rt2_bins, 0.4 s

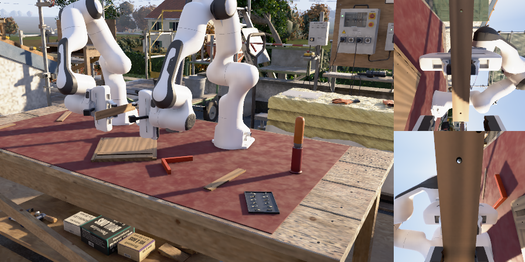R 440 1 952, 0 100 0, 0 0 -100, 33. L 406 90 949, 1 -100 0, 0 0 100, 55. Camera 1626 1195 1341, -80 -52 -28, -55 84 1

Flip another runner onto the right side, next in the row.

0 128 128 128 128 128 128 179 128 126 128 128 128 128 94
